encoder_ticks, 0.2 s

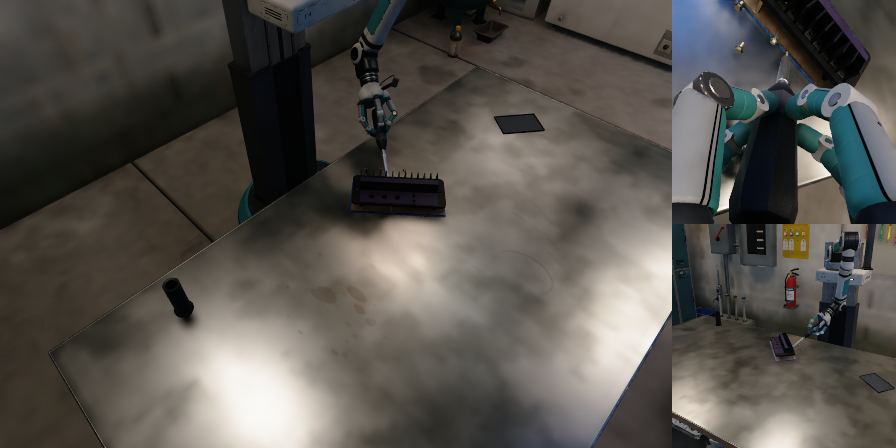R joints -28 69 135 -129 68 -49, 423 -11 98, 67 -46 -58, -69 -68 -26, 26, tips 0 -22 143, 15 -5 143, 4 17 142, -19 15 144, -25 -11 145. Torso joints 832. Base. Camera 1103 -917 973, -45 46 -76, 73 69 -1
1729,2831,3579,585,2817,1494,26,0,-22,143,15,-5,143,4,17,142,-19,15,144,-25,-11,145,832,0,0,2048

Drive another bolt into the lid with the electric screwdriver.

1728,2829,3577,587,2814,1492,11,-3,2,128,-12,3,124,-5,-8,124,2,-19,113,13,6,113,832,0,0,2048
